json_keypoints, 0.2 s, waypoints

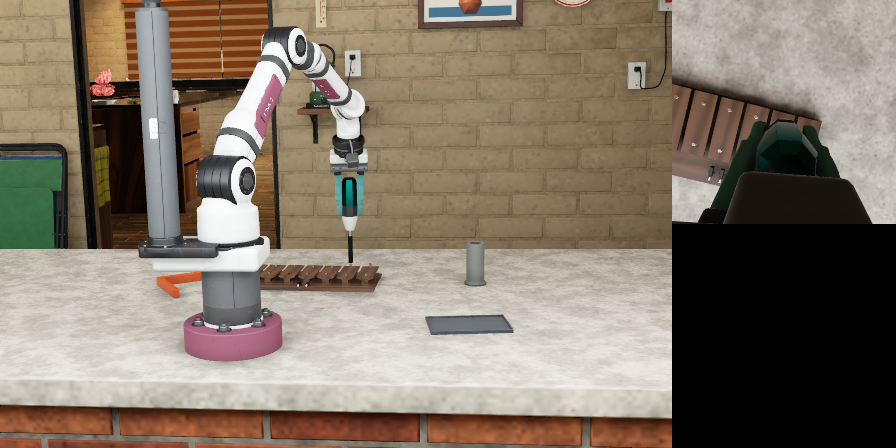R 497 -161 158, 29 3 -96, 10 -99 0, 33. Camera -1460 -347 487, 98 11 -18, 11 -99 -2
{"arm": {"points": [462.4, -164.1, 273.0, 494.1, -134.1, 158.1, 499.5, -187.2, 158.1]}}

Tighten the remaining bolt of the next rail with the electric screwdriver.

{"arm": {"points": [462.2, -164.3, 272.0, 495.6, -150.6, 157.1, 497.6, -170.9, 157.1]}}
